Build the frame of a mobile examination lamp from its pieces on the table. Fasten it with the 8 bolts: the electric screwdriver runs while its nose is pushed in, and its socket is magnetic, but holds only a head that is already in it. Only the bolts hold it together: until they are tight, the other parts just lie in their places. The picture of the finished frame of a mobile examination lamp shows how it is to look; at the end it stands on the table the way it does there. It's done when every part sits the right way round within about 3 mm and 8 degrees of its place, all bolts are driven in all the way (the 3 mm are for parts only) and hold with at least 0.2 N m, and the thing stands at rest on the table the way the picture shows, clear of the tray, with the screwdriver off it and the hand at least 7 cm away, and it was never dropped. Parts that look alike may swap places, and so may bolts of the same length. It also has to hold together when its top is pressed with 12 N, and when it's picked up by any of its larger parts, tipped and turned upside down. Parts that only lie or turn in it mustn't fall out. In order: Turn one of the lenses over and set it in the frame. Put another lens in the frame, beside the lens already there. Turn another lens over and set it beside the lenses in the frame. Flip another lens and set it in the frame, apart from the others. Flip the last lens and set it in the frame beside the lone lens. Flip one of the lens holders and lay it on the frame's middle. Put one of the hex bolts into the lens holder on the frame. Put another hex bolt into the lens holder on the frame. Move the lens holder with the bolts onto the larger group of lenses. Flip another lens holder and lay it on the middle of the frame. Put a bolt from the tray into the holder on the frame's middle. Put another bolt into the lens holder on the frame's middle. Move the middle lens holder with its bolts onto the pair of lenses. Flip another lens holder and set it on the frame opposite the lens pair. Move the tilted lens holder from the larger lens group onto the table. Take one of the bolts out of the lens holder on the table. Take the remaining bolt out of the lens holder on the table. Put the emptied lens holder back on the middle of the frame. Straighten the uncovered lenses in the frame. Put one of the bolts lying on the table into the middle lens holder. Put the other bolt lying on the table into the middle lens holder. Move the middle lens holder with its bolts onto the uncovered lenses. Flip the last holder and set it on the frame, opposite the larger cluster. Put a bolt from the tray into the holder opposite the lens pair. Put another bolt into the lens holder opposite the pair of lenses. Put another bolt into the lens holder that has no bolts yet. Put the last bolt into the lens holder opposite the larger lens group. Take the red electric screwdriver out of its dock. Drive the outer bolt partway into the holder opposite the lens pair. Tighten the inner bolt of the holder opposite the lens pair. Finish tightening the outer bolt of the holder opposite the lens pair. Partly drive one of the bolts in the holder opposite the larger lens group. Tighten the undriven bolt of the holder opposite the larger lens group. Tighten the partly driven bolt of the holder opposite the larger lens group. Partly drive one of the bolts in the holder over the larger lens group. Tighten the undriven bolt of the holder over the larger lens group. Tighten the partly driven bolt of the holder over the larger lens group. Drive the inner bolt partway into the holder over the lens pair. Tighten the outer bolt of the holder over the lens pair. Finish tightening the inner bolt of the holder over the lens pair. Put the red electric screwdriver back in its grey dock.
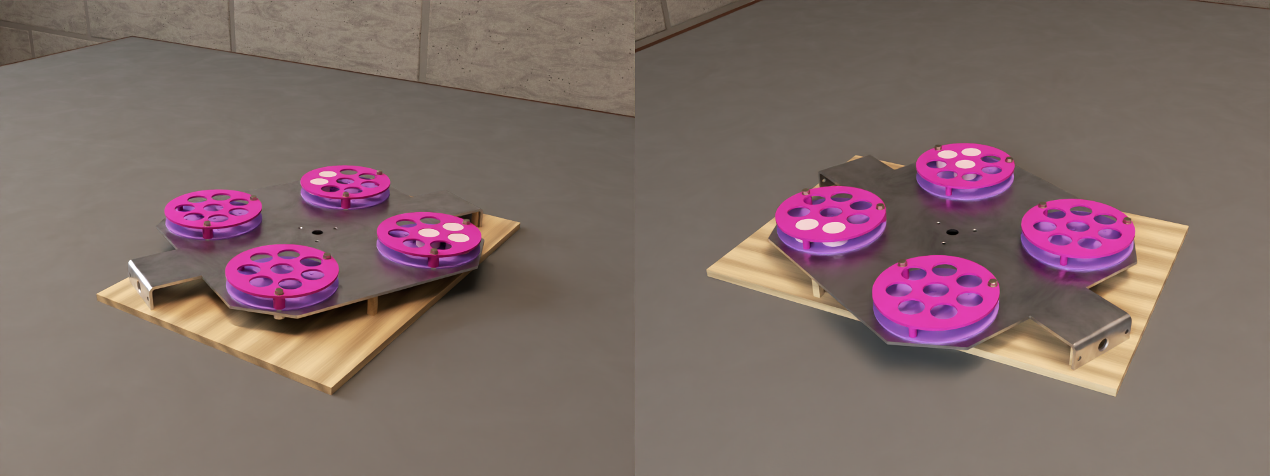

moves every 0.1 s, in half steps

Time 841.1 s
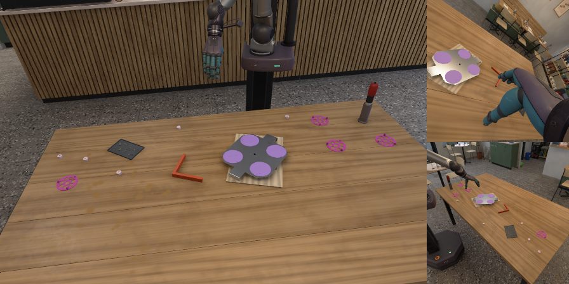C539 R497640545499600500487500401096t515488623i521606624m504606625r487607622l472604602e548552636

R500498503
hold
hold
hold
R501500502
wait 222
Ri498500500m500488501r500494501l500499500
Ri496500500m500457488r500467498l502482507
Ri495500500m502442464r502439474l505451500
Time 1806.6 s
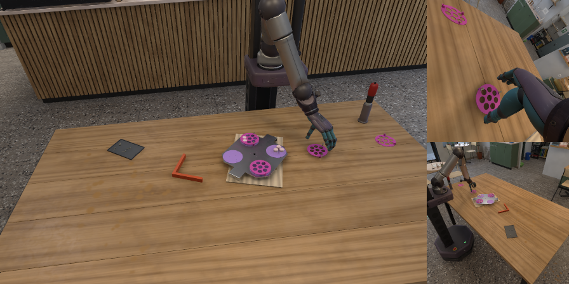C539 R606707502496600491575497434096t515491624i522602626m503603625r487604622l472602603e550578544

hold
hold
hold
hold
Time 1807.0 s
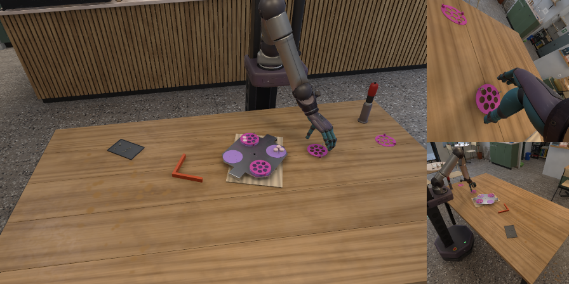C539 R606707502496600491575497434096t515491624i522602626m503603625r487604622l472602603e550578544

hold
hold
hold
hold
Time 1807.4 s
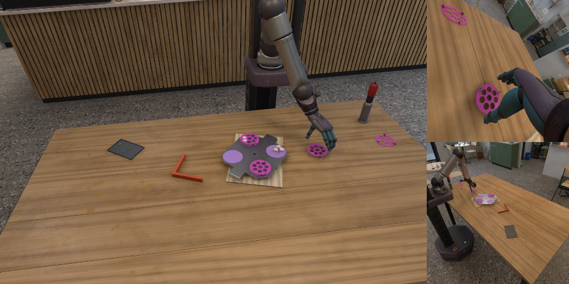C539 R606707502496600491575497434096t515491624i522602626m503603625r487604622l472602603e550578544

hold
hold
hold
hold
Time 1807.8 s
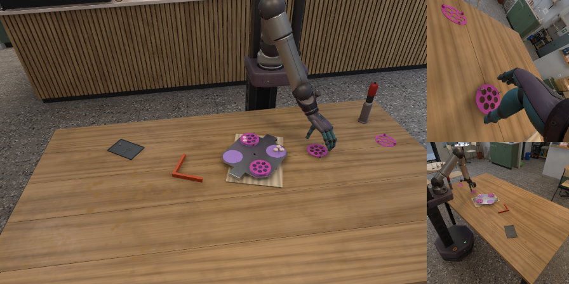C539 R606707502496600491575497434096t515491624i522602626m503603625r487604622l472602603e550578544

hold
hold
hold
hold
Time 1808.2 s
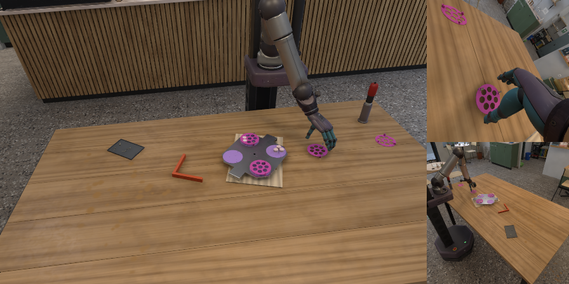C539 R606707502496600491575497434096t515491624i522602626m503603625r487604622l472602603e550578544

hold
hold
hold
hold
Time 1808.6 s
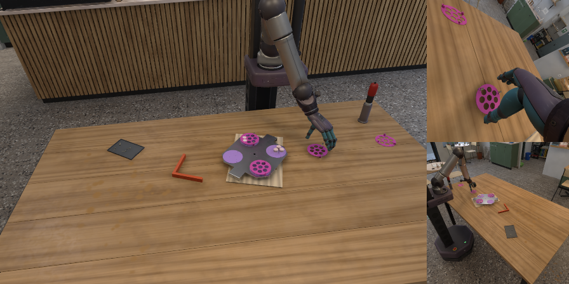C539 R606707502496600491575497434096t515491624i522602626m503603625r487604622l472602603e550578544

hold
hold
hold
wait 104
Ri499502499m500499500
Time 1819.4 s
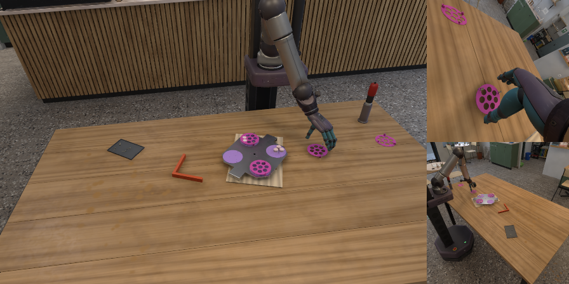C539 R606707502496600491575497434096t515491624i521601626m503603625r487604622l472602603e550578544

Rt500499500i498502499m500485499r500493501l500499501
Rt500498500i496504499m501461487r501463494l501483505
Rt500498500i495505498m502448464r502443472l505450498
Rt500498499i496504498m502461454r503451448l507440471
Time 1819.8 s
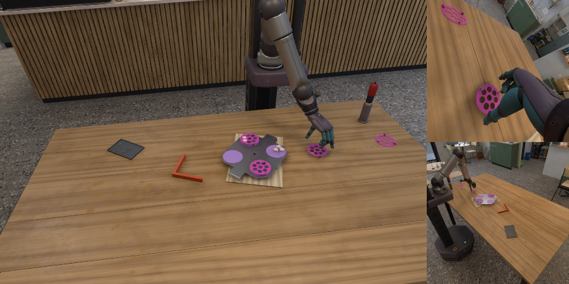C539 R606707502496600491575497434075t515489623i516604624m505552599r488552603l475563606e550578544

Rm502483466r502477457l504462454
Rt500499500l501488463
Rl500501483
Rr500500495l501501494
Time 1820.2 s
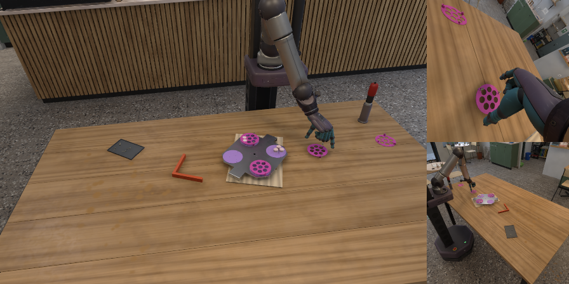C539 R606707502496600491575497434072t515487623i515605624m506544575r490540570l478538562e550578544

Rm500500499r500501497l501500498
Rr500500498l500500499
Rr500500499
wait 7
R498500501500502500500
R500500503500504500500
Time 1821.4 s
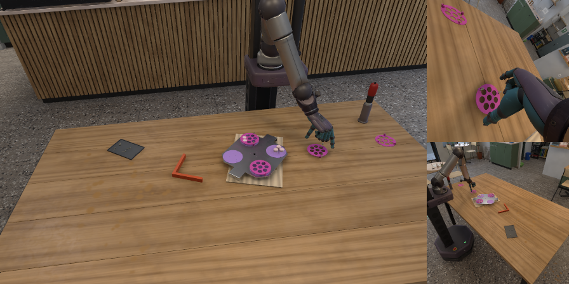C539 R606707502496600491575497434072t515488623i515605624m506544574r490540566l478539559e550578544

R501500502502510499500t500514501i500485501
R502500503503518498500t500517500i500482497
R502500503508526497500t500514497i500485493
R504500505509534496500t500510492i501487483
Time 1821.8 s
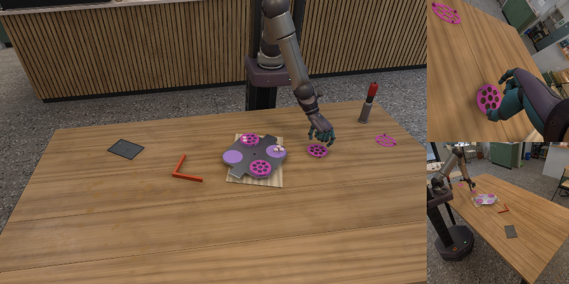C539 R607707502496600494568498427044t515505622i515585619m506544574r490540566l478539559e553577544

R505502504510540497500t501512485i501489487
R506502505510546497500t501511486i501490492
R507502507509548499500t501511491i501491499
R507502507506550498500t501510497i501495500e582486517
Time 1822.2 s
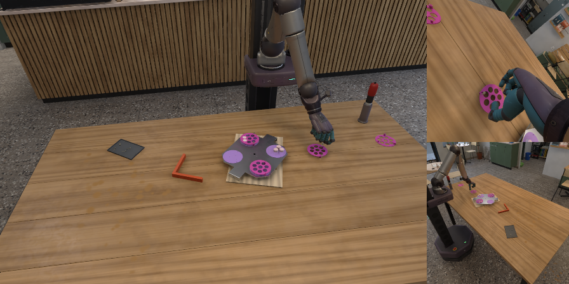C539 R608708503498600500548502413022t517520607i517571608m506544574r490540566l478539559e564575546

R507504507504550499500t500505499i500496500
R505504506504550499500t500501500
R505504506503550500500i500499500
R506502508501552502500t500501500
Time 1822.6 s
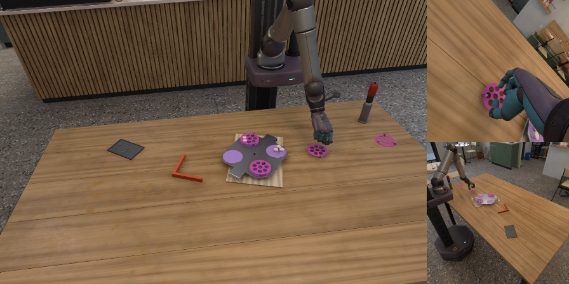C539 R609709504499600503523504403018t517523607i517568608m506544574r490540566l478539559e576573549

R506504508500552503500t500502499i501496499m500500499r500500499
R506502508498552501500t500507498i501491497m500500497r500500497l501501498
R506504508498550501500t501511496i502487495m500500497l501501497
R506504508498550501500t501509497i501492497m500500497r500500497
